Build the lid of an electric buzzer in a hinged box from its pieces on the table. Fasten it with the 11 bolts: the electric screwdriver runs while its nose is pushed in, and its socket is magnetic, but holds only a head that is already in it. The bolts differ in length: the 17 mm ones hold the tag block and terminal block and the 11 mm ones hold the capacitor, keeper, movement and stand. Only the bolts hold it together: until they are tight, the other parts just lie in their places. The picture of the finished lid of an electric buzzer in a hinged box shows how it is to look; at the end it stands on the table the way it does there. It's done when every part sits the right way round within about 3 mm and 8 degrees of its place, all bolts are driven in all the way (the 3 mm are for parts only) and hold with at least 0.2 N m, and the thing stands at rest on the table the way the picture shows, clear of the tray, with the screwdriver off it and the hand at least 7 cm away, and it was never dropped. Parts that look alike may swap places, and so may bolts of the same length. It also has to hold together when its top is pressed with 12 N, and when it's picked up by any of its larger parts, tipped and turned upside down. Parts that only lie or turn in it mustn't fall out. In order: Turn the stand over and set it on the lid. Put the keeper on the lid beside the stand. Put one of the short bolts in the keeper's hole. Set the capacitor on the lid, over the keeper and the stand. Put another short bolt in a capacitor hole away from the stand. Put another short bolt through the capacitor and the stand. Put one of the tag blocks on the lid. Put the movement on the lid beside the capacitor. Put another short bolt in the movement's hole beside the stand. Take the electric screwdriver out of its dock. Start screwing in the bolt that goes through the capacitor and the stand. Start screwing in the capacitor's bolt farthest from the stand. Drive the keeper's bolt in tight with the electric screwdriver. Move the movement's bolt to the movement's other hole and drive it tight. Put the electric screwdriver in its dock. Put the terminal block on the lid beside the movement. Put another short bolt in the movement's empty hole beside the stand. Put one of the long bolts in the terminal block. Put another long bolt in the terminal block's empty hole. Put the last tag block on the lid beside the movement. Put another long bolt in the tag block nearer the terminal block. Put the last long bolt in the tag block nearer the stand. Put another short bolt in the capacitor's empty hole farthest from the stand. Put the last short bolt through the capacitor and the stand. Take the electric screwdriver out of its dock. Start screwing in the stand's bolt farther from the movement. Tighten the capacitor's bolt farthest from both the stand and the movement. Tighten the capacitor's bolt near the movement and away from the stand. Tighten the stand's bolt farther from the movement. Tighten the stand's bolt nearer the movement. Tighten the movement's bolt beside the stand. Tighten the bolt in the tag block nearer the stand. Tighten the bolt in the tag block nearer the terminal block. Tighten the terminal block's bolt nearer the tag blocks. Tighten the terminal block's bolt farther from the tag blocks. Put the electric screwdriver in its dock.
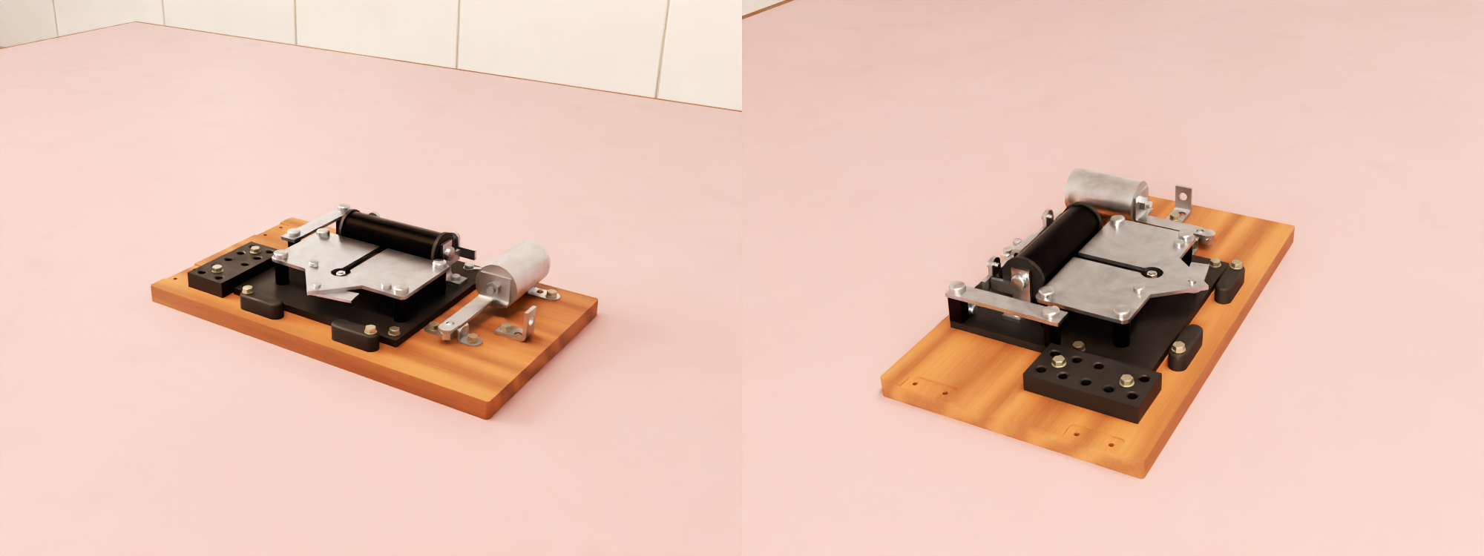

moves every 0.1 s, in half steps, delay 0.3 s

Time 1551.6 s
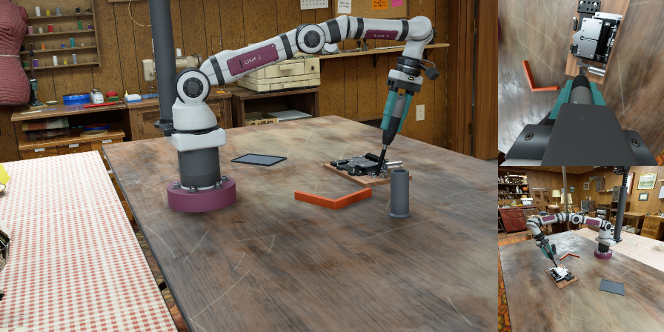C515 R586581626471596498587527541032

hold
hold
hold
hold
hold
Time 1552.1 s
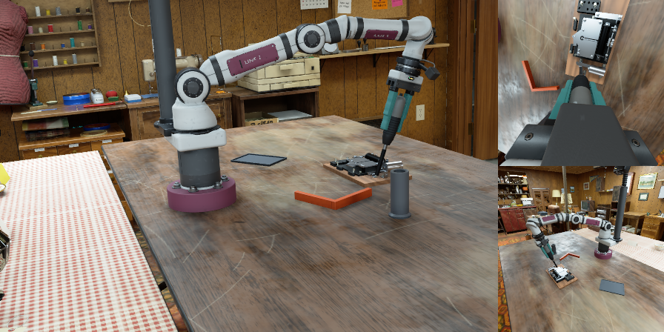C515 R586581626471596498587527541032

hold
hold
hold
hold
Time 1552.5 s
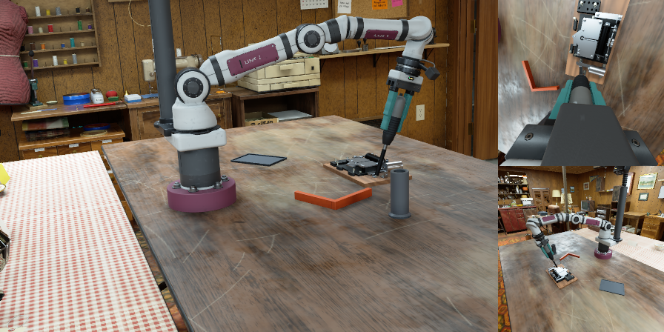C515 R586581626471596498587527541032

hold
R498504501498500501500
hold
R497502502
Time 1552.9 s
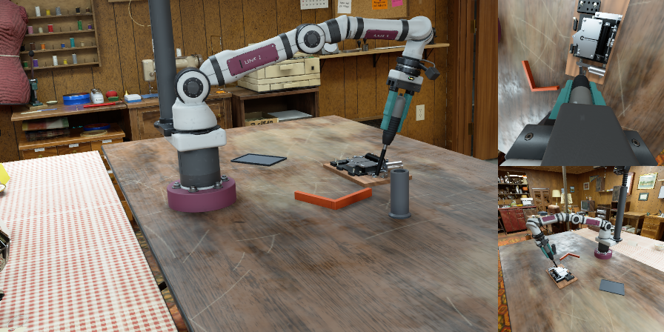C515 R586581626471596498587527541032

R498502501500500500500
R496502501500500497500
R494500499
R493498498499500496500
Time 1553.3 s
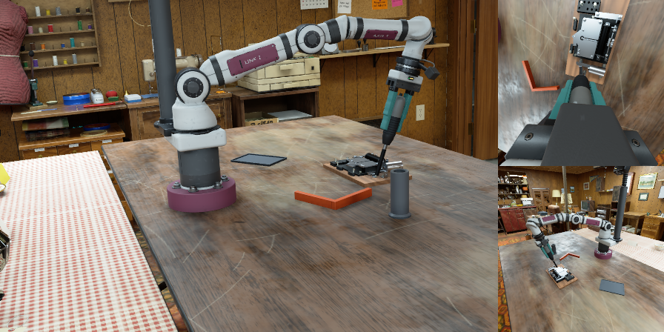C515 R586580626471596497587528541032

R492498499501500494500
R489500498501500494500
R489500498500500493500
R487500499500500493500
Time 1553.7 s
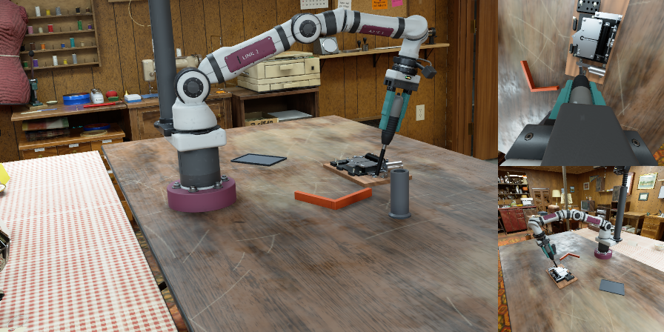C515 R585580626474597498588524541032

R487500499501500494500
R487498499501500494500
R484500499500500493500
R486500501500500493500
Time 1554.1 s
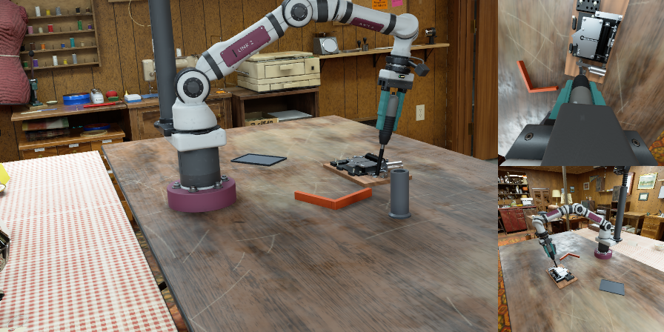C515 R583580626481598498589518541032

R487500499500500493500
R486500501501500494500
R486500501502500493500
R486500501501500494500
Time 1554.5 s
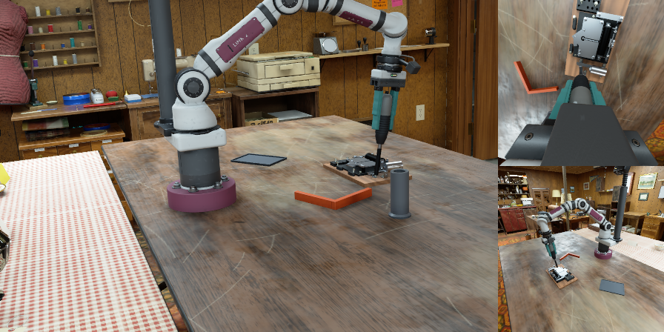C515 R580579626488599498590512541032

R487500499502500496500
R487500499502500496500
R487502499502500496500
R490502500500500497500
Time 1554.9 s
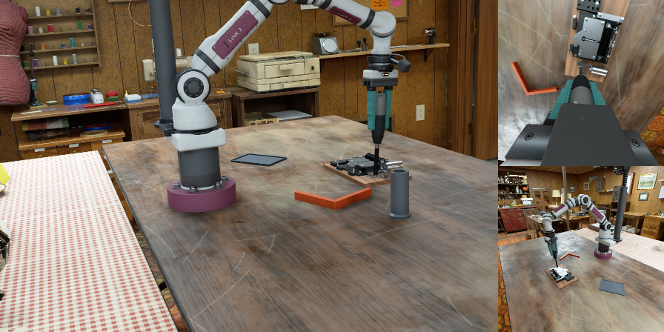C515 R578579626495600498591505541032

R492502499502500499500
R492504499500500500500
R494504499500500500500
R497502500500500500500
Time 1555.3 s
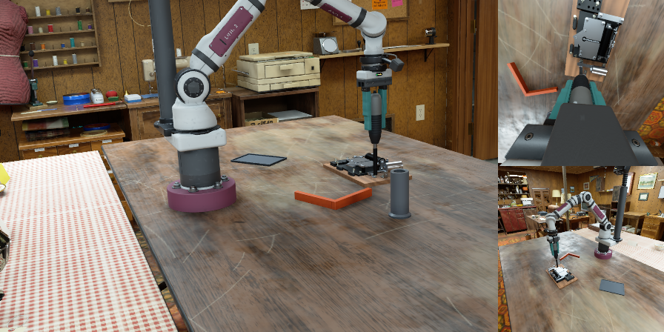C515 R576579626500600499591500542032

hold
hold
hold
hold
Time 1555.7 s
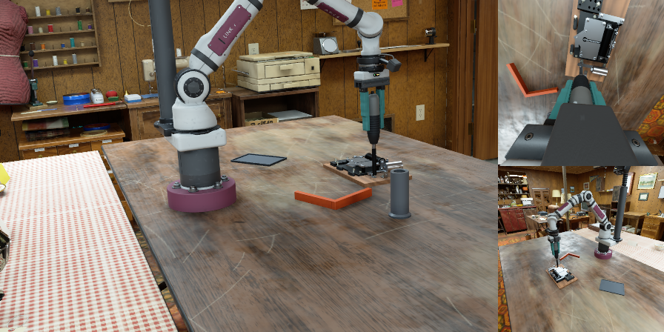C515 R575579625502600499591499541032

hold
hold
hold
hold
hold
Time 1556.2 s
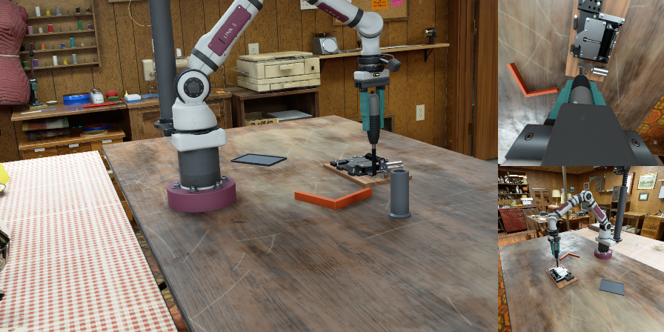C515 R575579625502600499591499541032

hold
hold
hold
hold
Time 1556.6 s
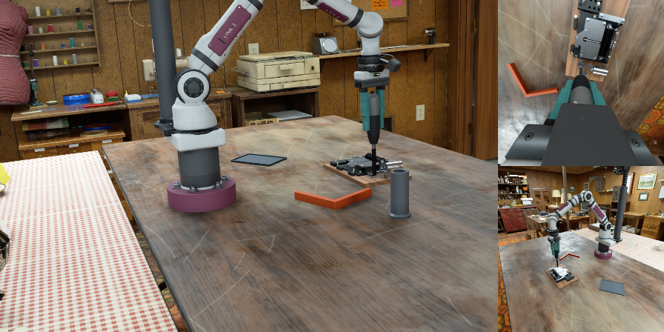C515 R575579625502600499591499541032

hold
hold
hold
hold
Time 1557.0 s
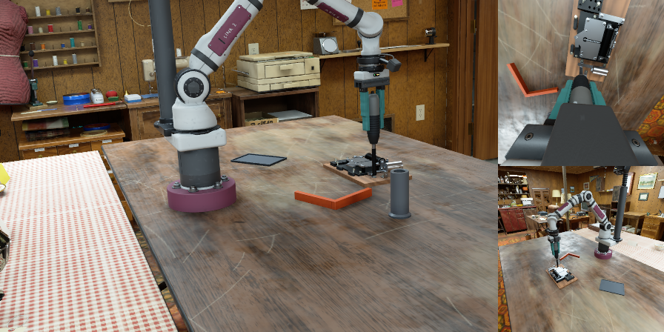C515 R575579625502600499591499541032

hold
hold
hold
hold
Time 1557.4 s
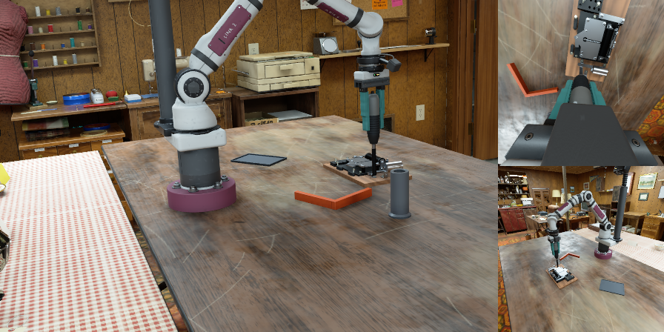C515 R575579625502600499591499541032

hold
hold
hold
hold
hold
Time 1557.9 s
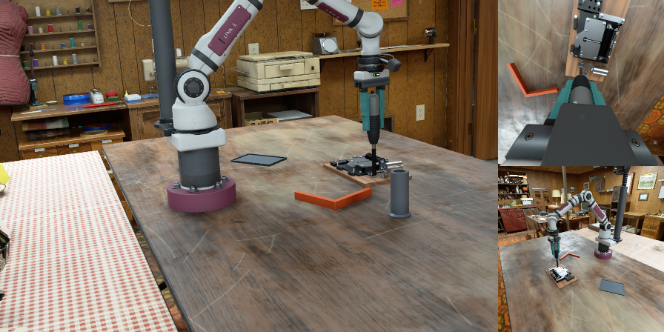C515 R575579625502600499591499541032

hold
hold
hold
hold
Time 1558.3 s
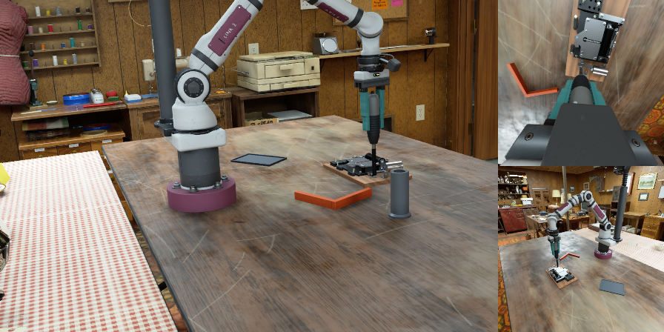C515 R575579625502600499591499541032

hold
hold
hold
hold
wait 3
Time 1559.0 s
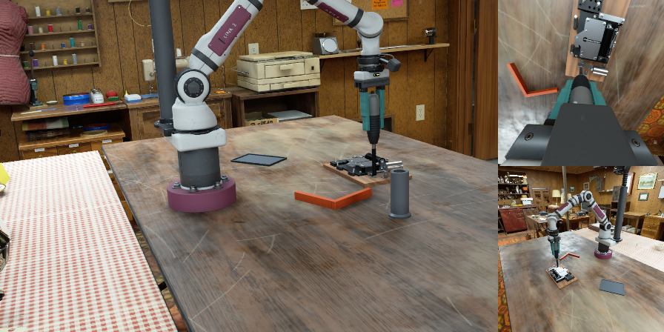C515 R575579625502600499591499541032

hold
hold
hold
hold
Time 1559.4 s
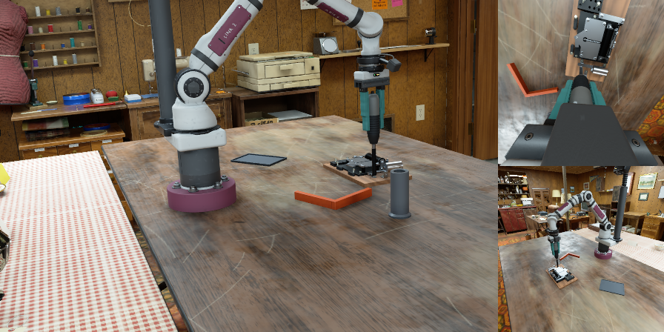C515 R575579625502600499591499541032

hold
hold
hold
hold
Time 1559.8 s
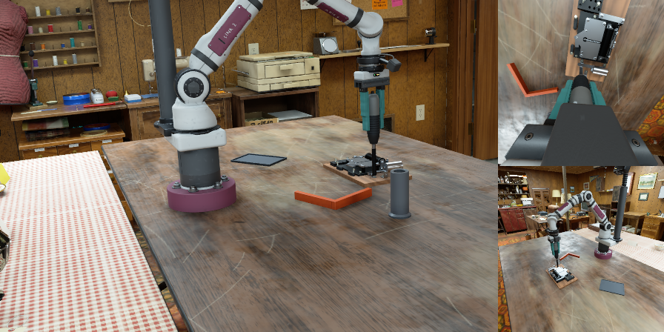C515 R575579625502600499591499541032

hold
hold
hold
hold
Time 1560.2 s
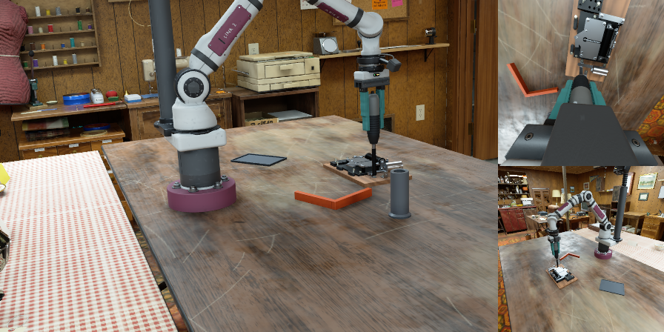C515 R575579625502600499591499541032

hold
hold
hold
hold
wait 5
